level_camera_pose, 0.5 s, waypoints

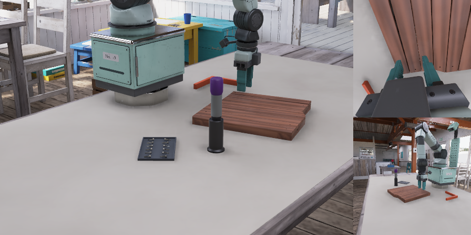R 219 514 1705, -2 100 2, -47 1 -89, 46. Camera 583, -1 34 94, 100 1 0
R555628676498600502453501411046

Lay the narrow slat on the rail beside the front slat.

R579627669498600501454500411018
